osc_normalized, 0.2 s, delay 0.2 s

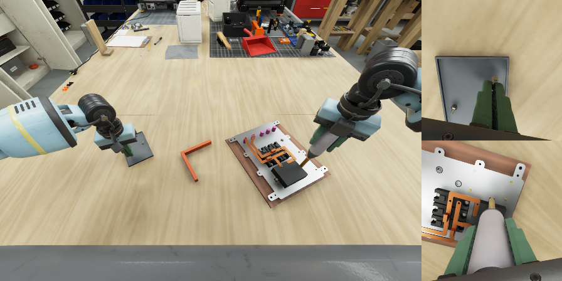R 463 -317 170, 0 0 -100, -58 -81 0, 36. L 521 306 34, 0 0 -100, -33 95 0, 3. Base. Head 0 52. Camera 194 0 528, 61 0 -79, 0 -100 0

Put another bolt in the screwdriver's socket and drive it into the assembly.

[0.000, -0.006, 0.042, 0.000, 0.000, 0.000, 0.64, -0.002, -0.005, 0.057, 0.000, 0.000, 0.000, 0.99, 0.000, 0.000, 0.000, 0.000, 0.000]
